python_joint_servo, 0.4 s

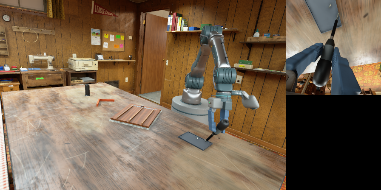R joints -44 29 98 5 40 -14, 466 431 874, 12 19 -97, -81 58 1, 30. Torso joints 54. Base. Camera 1193 682 1213, -64 -71 -28, -75 66 7
arm.servo_j([-0.761, 0.512, 1.712, 0.080, 0.693, -0.241])
arm.gripper.move(0.030)
torso.move(0.054)
base.move(0.000, 0.000, 0.000)

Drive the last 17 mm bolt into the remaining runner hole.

arm.servo_j([-0.758, 0.509, 1.726, 0.080, 0.683, -0.244])
arm.gripper.move(0.021)
